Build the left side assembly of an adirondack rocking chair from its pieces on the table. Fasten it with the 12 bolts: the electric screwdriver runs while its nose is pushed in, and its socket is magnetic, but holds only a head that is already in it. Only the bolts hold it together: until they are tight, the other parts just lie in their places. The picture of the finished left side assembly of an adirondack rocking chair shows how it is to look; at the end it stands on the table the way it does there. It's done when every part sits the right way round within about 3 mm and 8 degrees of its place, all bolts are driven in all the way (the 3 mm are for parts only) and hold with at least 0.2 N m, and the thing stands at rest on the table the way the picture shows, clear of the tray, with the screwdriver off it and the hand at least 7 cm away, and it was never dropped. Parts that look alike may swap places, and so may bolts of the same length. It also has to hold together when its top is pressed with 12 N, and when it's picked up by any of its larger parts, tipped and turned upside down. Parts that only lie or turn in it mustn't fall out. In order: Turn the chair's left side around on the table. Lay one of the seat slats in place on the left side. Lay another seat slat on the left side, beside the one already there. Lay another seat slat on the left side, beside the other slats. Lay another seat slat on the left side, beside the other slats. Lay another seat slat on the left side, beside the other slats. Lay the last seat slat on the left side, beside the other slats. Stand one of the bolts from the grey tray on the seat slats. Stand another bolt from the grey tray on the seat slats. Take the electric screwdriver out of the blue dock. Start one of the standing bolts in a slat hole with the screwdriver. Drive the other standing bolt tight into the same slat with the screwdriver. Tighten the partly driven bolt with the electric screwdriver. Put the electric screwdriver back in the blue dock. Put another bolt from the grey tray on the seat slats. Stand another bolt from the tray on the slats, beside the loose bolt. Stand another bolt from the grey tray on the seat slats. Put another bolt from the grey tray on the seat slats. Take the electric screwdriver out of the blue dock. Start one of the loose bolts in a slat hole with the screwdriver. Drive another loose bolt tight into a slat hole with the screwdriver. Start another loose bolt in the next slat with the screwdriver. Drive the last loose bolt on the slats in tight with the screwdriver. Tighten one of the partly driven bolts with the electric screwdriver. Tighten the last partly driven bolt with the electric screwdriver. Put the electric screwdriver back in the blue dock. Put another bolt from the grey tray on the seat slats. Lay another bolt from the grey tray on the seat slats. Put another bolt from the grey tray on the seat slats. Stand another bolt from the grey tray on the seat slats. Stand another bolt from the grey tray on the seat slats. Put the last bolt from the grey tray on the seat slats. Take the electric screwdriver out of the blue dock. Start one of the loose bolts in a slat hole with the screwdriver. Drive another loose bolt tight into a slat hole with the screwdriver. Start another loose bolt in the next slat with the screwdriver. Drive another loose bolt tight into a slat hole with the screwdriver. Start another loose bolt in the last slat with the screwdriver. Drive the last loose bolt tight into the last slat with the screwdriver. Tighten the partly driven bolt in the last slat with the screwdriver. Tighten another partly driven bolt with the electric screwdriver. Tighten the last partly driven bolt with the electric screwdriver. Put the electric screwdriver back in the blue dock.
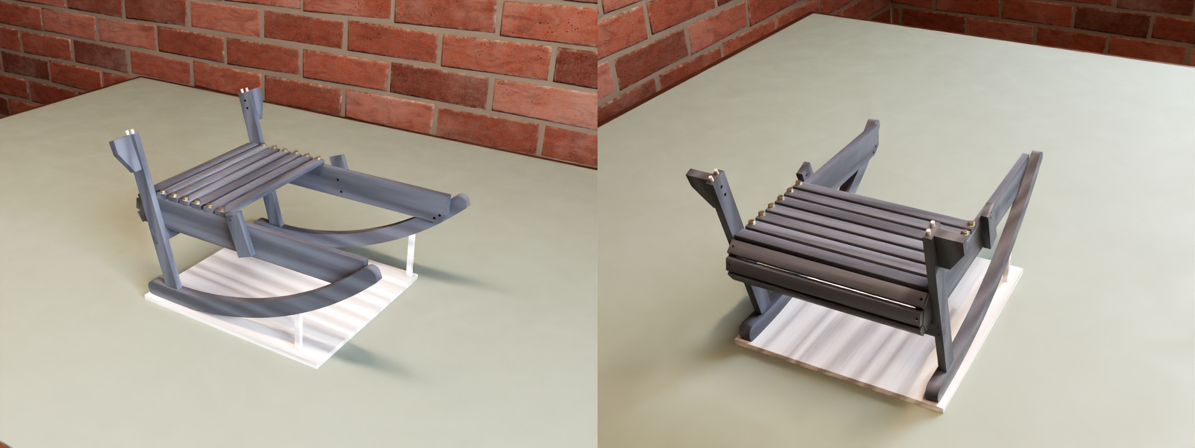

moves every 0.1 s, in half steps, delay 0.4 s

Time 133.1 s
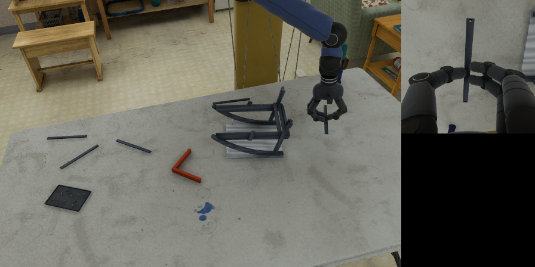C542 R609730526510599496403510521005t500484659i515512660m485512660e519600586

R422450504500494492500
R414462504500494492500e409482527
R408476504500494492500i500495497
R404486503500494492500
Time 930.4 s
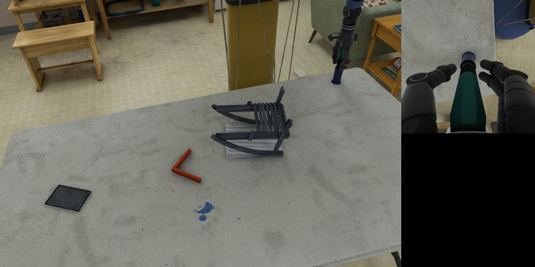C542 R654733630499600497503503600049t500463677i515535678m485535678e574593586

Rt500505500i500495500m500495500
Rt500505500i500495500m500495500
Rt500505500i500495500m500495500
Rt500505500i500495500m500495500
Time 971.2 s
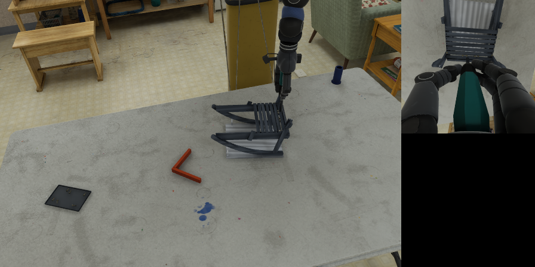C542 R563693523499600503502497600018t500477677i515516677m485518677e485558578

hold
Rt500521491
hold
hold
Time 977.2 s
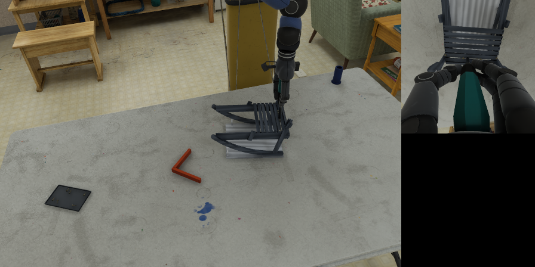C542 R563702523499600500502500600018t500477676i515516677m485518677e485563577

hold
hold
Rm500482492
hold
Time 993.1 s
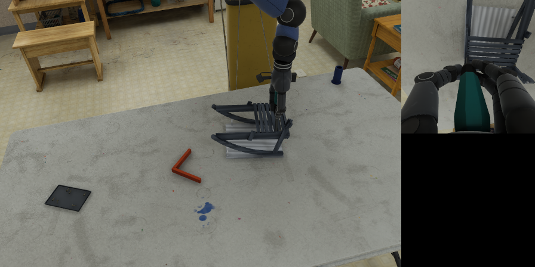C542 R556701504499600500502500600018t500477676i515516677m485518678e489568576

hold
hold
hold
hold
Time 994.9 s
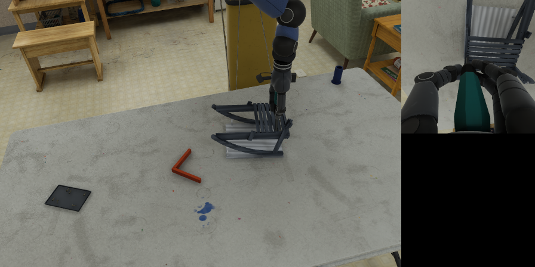C542 R556701504499600500502500600018t500477676i515516677m485518678e489568576

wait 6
R502496504
R502496510493500502500
R501498525479500502500
R500500538466500501500
R498502542462500500500e440492514
R498504542460500501500
R503506541460500501500
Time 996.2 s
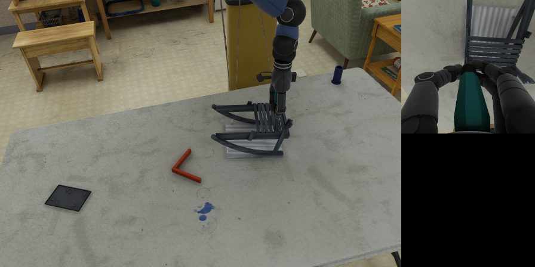C542 R556701505499600498502502600018t500477676i515516677m485518678e488567576

R505504535467500499500
R502498521482500499500
R502492507t500521491
R503492503
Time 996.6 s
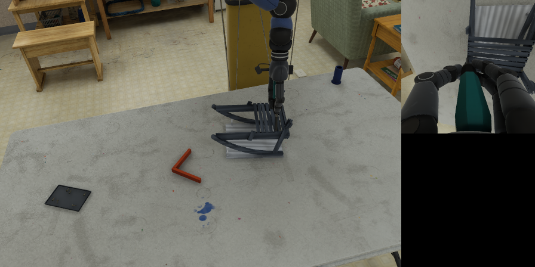C542 R556702512498596472502528596018t500477676i515516678m485518678e475565580

hold
hold
hold
hold
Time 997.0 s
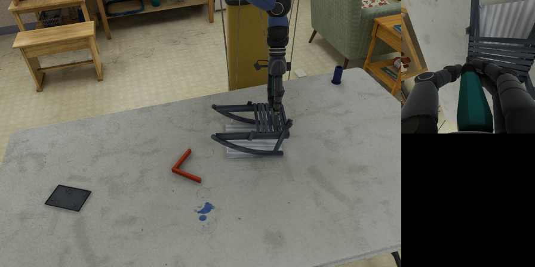C542 R557702516498590457502543590018t500477676i515517678m485518678e471565581

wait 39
R502492504
R503488506
R505484510503500500500
R505484515508500500500
R506480522514500500500
R509478531518500501500e510488498
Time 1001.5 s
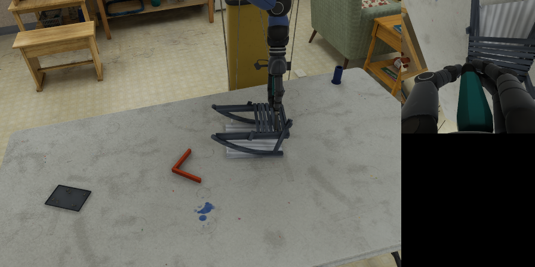C542 R557702516498590457502543590018t500477676i515517678m485518678e471565581

R514476538524500501500
R518476542530500501500
R520478543534500499500
R517480543533500501500
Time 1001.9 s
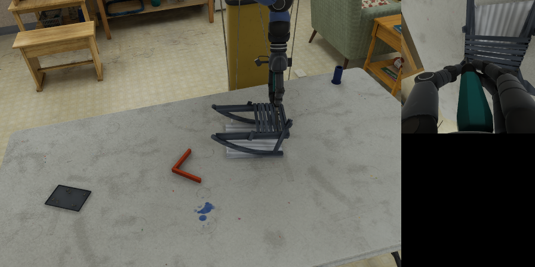C542 R558699519498593463502537593018t500477676i515517678m485518678e471564581

R514482538528500499500
R514482529523500499500
R509486522516500501500
R507490515510500501500e517498497
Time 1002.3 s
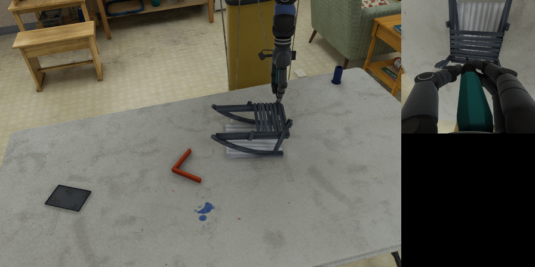C542 R561696527499598482502518598018t500477676i515517678m485518678e474561580

R503494508506500500500
R502494504
hold
hold
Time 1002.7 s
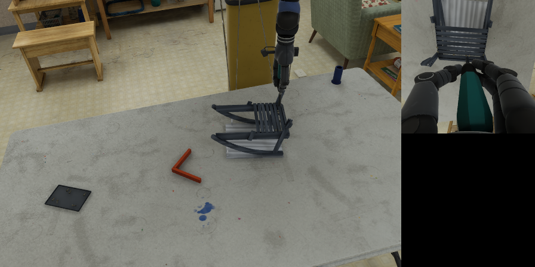C542 R564693534499600499502501600018t500477676i515517678m485518678e477561580

Rm500481492
hold
hold
hold
hold
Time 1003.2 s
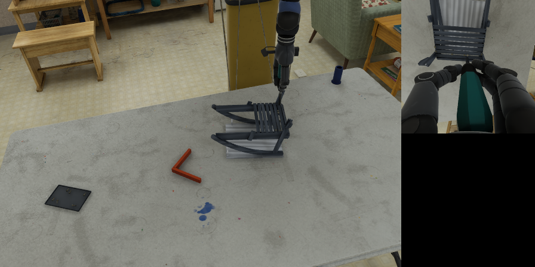C542 R564693535500600501502499600018t500477676i515517678m485518678e478560580

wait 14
Ri500484493
hold
hold
hold
hold
hold
Rt500520492
hold
hold
hold
hold
hold
hold
hold
hold
hold
hold
hold
R501498501
R500504503
R500514503501500501500
R500522503
R500522503
R497518503501500501500
R499512504
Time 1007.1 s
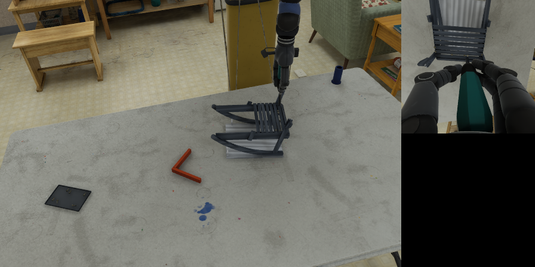C542 R564695535500600501502499600018t500477676i515517678m485518678e478561579

R502506504
R503500503
R503502503
R503504503
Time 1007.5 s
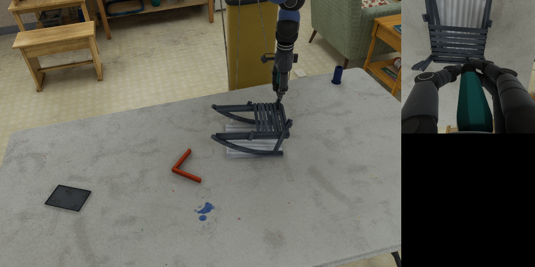C542 R563700535499600503502497600018t500477676i515517678m485518678e479564579

R500506503
R500506503
hold
R502504504
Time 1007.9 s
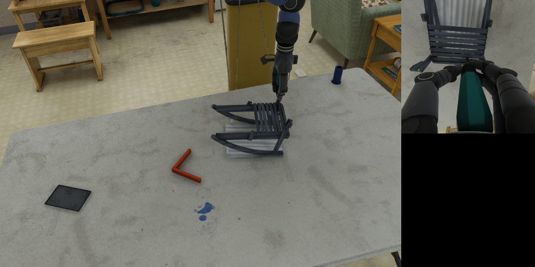C542 R563701535498600503502497600018t500477676i515517677m485518678e480565578

hold
hold
hold
hold
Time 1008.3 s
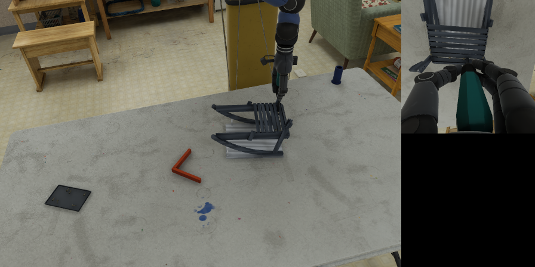C542 R563702535499600503502498600018t500477676i515516677m485518678e480566578

hold
hold
hold
hold
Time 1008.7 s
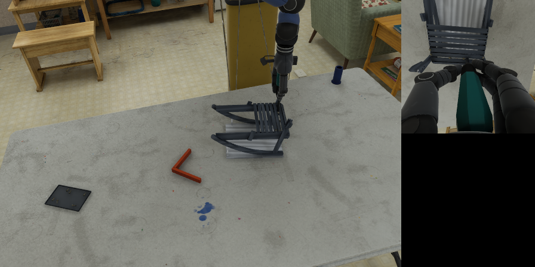C542 R563702535499600502502498600018t500477676i515516677m485518677e480566578

hold
hold
hold
hold
hold
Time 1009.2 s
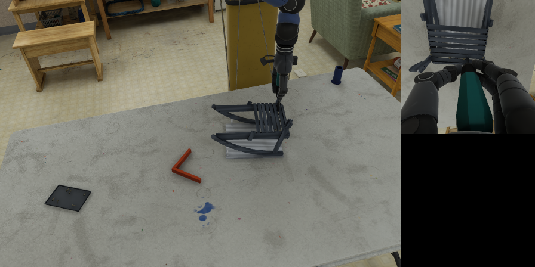C542 R563702535499600502502498600018t500477676i515516677m485518677e480566578

hold
R502500504
R502498504
R502496504
R502492504
R502486504
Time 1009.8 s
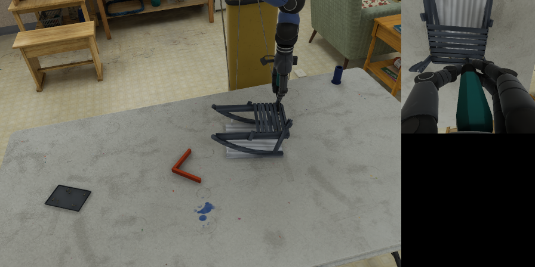C542 R563702535499600502502498600018t500477676i515516677m485518677e480566578

R503480503
R502474504
R500472506
R497472511
